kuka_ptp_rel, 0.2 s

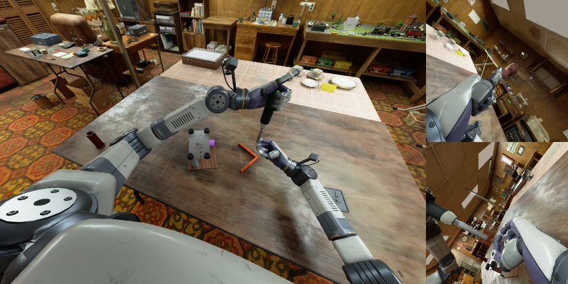R joints 28 22 -40 73 142 -49 -10, 544 13 171, -37 91 21, 93 38 1, 0, tips 19 41 106, 19 54 108, 7 45 63, -10 43 56, -22 42 51. L joints 51 32 -47 109 86 -28 68, 530 -56 416, -26 -97 -2, -97 26 -3, 0, tips 65 -95 79, 22 -35 63, 5 -33 66, -12 -32 65, -28 -42 73. Torso joints 703. Base. Head 22 49. Camera 122 29 651, 60 24 -76, 37 -93 0

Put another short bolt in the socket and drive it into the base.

R: PTP_REL {A1 0.01, A2 0.00, A3 -0.04, A4 0.10, A5 -0.03, A6 0.11, A7 0.05}
R: SET_thumb({thumb_x -0.9, thumb_y -1.4, thumb_z 2.0})
